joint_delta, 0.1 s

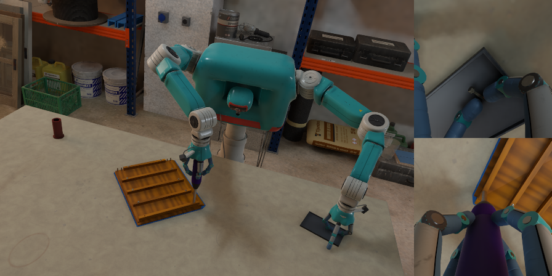R joints 108 28 -109 68 -58 68 30, 542 -80 170, 0 2 -100, -94 -34 -1, 29, tips 0 -21 123, 21 0 122, 0 22 122, -21 0 122. L joints 59 66 -75 76 -92 68 93, 497 450 2, -1 0 -100, 32 95 0, 7, tips 0 10 110, 88 0 115, 0 -10 111, -92 0 112. Torso joints 410. Base. Camera 1486 69 915, -84 -12 -53, -21 97 12

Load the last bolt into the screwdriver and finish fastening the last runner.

R497498499499500499499485t501524486i466500477m506468479r531500481 L498497500495499496499495t500496501i509500492m500504501r496500496 B500500500
